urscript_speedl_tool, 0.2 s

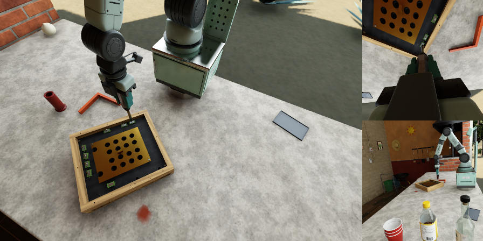R -169 459 370, 0 100 0, -89 0 47, 29. Camera 644, 5 84 54, 100 -6 0

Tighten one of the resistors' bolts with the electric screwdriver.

speedl(in_tool([0.000, 0.000, 0.009, 0.00, 0.00, 0.00]), a=5)
rq_move(255)
